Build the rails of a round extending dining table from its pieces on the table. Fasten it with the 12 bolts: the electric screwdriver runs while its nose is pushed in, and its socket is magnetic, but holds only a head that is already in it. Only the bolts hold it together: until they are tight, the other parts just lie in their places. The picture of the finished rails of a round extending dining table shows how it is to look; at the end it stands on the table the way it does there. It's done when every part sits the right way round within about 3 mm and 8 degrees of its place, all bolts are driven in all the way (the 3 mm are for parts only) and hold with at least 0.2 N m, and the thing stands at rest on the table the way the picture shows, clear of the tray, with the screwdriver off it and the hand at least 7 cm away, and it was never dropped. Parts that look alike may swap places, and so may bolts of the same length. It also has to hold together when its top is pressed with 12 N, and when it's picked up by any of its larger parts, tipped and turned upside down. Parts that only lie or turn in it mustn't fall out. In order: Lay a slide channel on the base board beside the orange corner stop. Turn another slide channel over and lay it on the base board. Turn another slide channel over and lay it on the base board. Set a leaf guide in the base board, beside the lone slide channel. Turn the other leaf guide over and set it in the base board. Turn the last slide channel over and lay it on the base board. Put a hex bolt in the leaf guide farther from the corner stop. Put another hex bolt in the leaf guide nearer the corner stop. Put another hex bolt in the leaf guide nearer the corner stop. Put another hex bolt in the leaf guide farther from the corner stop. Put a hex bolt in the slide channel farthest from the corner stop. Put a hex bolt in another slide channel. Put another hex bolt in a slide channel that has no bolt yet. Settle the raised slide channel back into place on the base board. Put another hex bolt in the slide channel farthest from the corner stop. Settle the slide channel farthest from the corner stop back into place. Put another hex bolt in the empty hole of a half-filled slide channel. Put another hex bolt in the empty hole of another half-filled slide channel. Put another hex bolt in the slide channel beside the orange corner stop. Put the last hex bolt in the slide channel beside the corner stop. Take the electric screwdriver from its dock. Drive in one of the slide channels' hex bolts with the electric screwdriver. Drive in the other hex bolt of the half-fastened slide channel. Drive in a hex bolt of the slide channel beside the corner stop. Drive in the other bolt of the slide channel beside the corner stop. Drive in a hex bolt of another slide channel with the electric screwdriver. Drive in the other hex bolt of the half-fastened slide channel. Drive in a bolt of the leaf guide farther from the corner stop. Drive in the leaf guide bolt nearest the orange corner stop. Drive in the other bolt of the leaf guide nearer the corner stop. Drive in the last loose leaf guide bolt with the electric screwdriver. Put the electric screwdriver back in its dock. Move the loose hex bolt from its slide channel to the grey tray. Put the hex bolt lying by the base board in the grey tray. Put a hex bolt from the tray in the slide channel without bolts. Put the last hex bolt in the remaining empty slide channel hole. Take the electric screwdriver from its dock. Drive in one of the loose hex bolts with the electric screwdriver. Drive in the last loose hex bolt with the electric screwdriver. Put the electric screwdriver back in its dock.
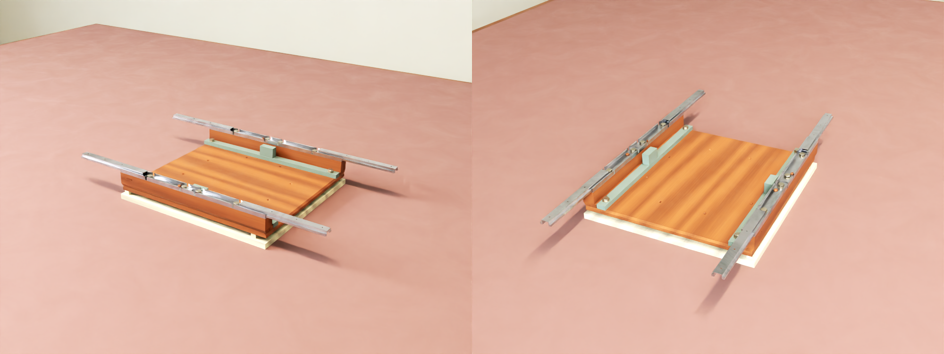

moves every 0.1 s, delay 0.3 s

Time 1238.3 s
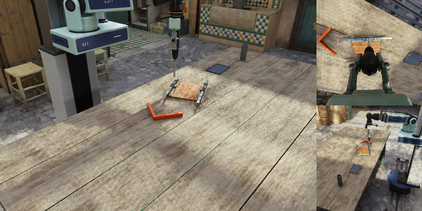C530 R520597561500600500532500595037e497543568

hold
hold
hold
hold
